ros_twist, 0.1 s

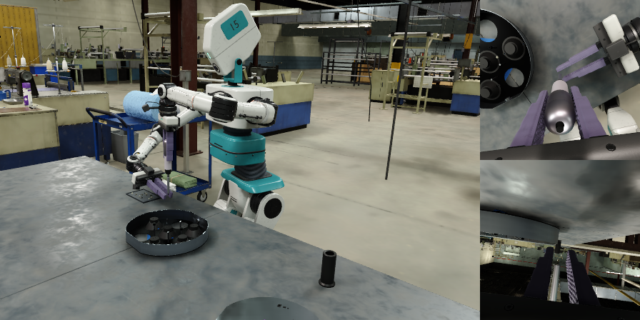R 418 85 833, -27 91 -32, -96 -29 0, 22. L 414 98 1001, 2 0 -100, -10 -100 0, 36. Base. Camera 932 1531 1409, -49 -83 -27, -86 50 3

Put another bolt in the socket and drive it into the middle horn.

right_twist: {linear: {x: 0.002, y: -0.044, z: 0.001}, angular: {x: -0.08, y: -0.03, z: -0.01}}
right_gripper: {position: 0.022}
left_twist: {linear: {x: -0.001, y: 0.023, z: 0.023}, angular: {x: 0.00, y: 0.00, z: 0.00}}
left_gripper: {position: 0.000}
cmd_vel: {linear: {x: 0.000, y: 0.000}, angular: {z: 0.00}}
